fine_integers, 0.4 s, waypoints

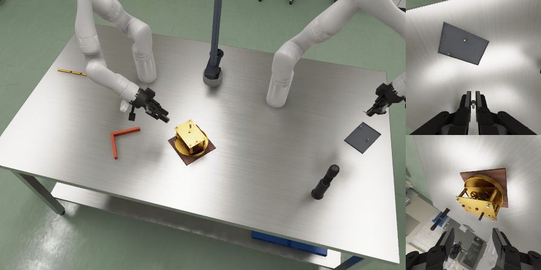R 404 -108 179, 2 77 -63, -79 -37 -48, 60. L 193 699 198, 3 -28 -96, 98 -20 9, 7. Camera 1139 258 1235, -54 -15 -83, -25 97 -1
40354,-10758,17894,-20567,10265,4680,6045,19317,69931,19774,22481,18192,-2278,675

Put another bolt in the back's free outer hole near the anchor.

40346,-10771,17902,-20568,10269,4672,6046,23316,61059,25011,24483,11608,-2381,0
